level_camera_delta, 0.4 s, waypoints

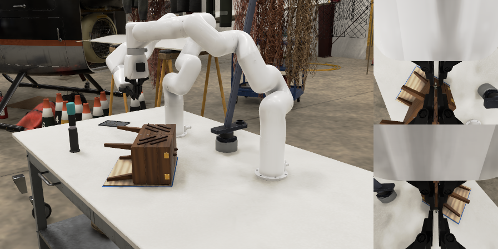R -241 382 1845, 45 47 -76, -86 0 -51, 9. L -222 351 1810, 0 100 0, 86 0 51, 5. Camera 635, 0 27 96, 100 2 0

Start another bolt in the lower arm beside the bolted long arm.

R445495562497492516501 L506500491500500500495
